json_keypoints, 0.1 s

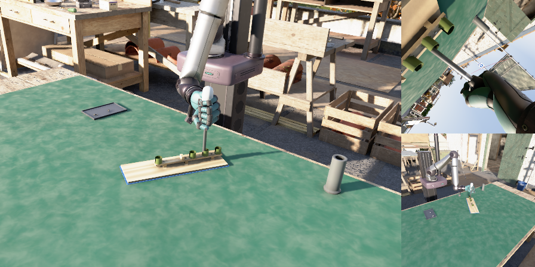R 527 335 159, 94 33 -2, -33 94 -5, 0, tips 34 66 102, 20 39 67, 6 37 67, -9 32 64, -22 31 61. Base. Camera 1290 919 604, -71 -54 -44, -62 78 5
{"arm": {"points": [413.7, 295.3, 161.9, 530.3, 325.3, 159.5, 523.7, 344.2, 158.6], "thumb": [34.5, 65.5, 101.5], "index": [19.9, 38.6, 67.4], "middle": [5.8, 37.3, 67.3], "ring": [-9.0, 32.0, 63.6], "little": [-21.7, 31.1, 60.7]}, "base": [0.0, 0.0, 0.000]}

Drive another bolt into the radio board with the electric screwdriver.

{"arm": {"points": [413.8, 295.3, 162.6, 530.4, 325.3, 159.6, 523.8, 344.1, 158.7], "thumb": [33.5, 67.5, 100.5], "index": [21.5, 46.5, 56.3], "middle": [6.2, 45.2, 56.3], "ring": [-9.5, 41.9, 55.4], "little": [-21.5, 39.8, 49.1]}, "base": [0.0, 0.1, 0.000]}
